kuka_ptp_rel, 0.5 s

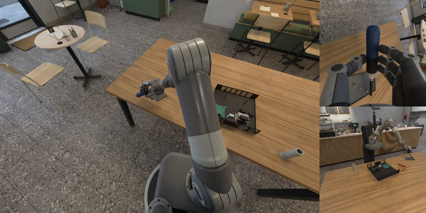R joints -36 41 -17 107 75 57 -116, 577 396 90, 9 72 -68, 60 51 62, 26, tips 0 -27 176, 30 22 177, 0 23 178, -30 23 178. Torso joints 690. Base. Head 12 56. Camera 10 172 787, 55 12 -83, 21 -98 0

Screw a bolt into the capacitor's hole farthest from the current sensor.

PTP_REL {A1 0.01, A2 -5.31, A3 -3.97, A4 6.35, A5 2.97, A6 -2.63, A7 3.56}
GRIP(10.7)
